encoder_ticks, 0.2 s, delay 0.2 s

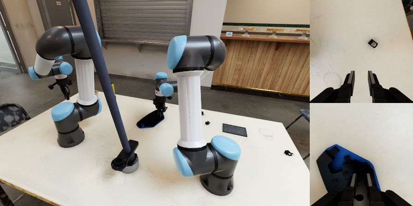R joints 31 23 110 134 91 -113, 468 -18 49, 2 0 -100, -59 -81 -1, 18. L joints -66 -14 136 121 90 -92, 316 670 132, 1 1 -100, 44 90 1, 26. Camera -506 -309 682, 83 28 -48, 33 -94 1
2405,2311,3297,3569,3079,766,18,1296,1883,3590,3426,3071,1001,26

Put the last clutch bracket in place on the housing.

2405,2312,3297,3569,3079,766,33,1296,1883,3590,3426,3071,1001,26
